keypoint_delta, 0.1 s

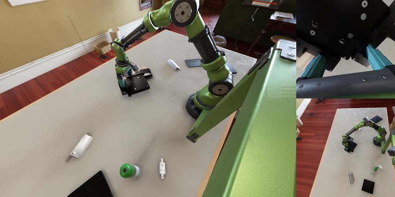R -141 478 499, -1 100 1, -38 0 -93, 93. Camera 537, 0 81 59, 100 0 0

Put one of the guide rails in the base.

R516494543503499489504501511
